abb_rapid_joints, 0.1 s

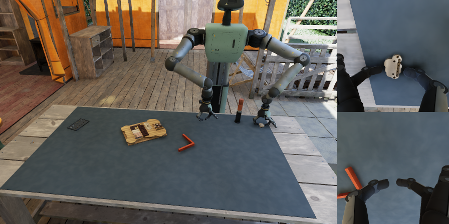R joints 69 29 -101 99 -71 -23 37, 439 -124 99, 1 -2 -100, -51 86 -2, 14, tips 0 -17 129, 23 102 129, 0 15 130, -23 101 131. L joints 63 59 -123 106 -39 -29 -147, 313 344 3, 0 4 -100, -10 -99 -4, 44, tips 0 32 129, 23 -103 129, 0 -30 131, -23 -102 130. Torso joints 870. Base. Camera 1812 -234 987, -85 -10 -52, -11 99 0
T_ROB_R: MoveAbsJ [68.6,29.1,-101.3,98.6,-71.5,-22.7,37.5], vmax, fine, tool0;
T_ROB_R: g_MoveTo 13.5;
T_ROB_R: Set_thumb [0.0,-16.7,128.5];
T_ROB_R: Set_index [23.0,102.3,129.4];
T_ROB_R: Set_middle [0.0,14.5,130.4];
T_ROB_R: Set_ring [-23.0,101.0,130.7];
T_ROB_L: MoveAbsJ [63.4,59.5,-122.8,106.3,-38.6,-28.6,-147.4], vmax, fine, tool0;
T_ROB_L: g_MoveTo 44.1;
T_ROB_L: Set_thumb [0.0,31.9,129.0];
T_ROB_L: Set_index [23.0,-102.6,128.9];
T_ROB_L: Set_middle [0.0,-29.9,130.6];
T_ROB_L: Set_ring [-23.0,-102.0,129.6];
Set_torso [870.1];
Set_base [0.0,0.0,0.0];

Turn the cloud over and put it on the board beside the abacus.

T_ROB_R: g_MoveTo 13.8;
T_ROB_R: Set_thumb [0.0,-16.3,128.6];
T_ROB_R: Set_index [23.0,102.0,129.7];
T_ROB_R: Set_middle [0.0,14.6,130.4];
T_ROB_R: Set_ring [-23.0,102.9,128.8];
T_ROB_L: MoveAbsJ [63.1,59.1,-122.9,105.5,-38.0,-28.3,-148.3], vmax, fine, tool0;
T_ROB_L: g_MoveTo 44.2;
T_ROB_L: Set_thumb [0.0,32.0,128.9];
T_ROB_L: Set_index [23.0,-102.9,128.6];
T_ROB_L: Set_middle [0.0,-29.9,130.4];
T_ROB_L: Set_ring [-23.0,-102.3,129.4];
Set_base [-0.1,-0.2,0.0];
